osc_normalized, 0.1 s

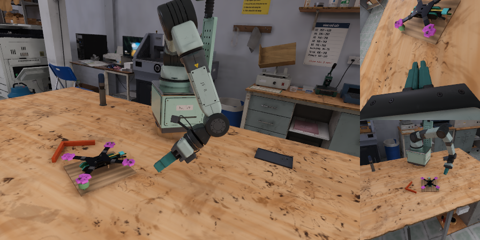R 159 398 833, 74 -11 -67, -39 -88 -28, 6. Camera 286 953 1220, -29 -88 -37, -96 29 7

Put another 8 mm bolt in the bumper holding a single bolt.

[0.136, 0.008, 0.011, -0.058, -0.027, 0.043, 1.00]
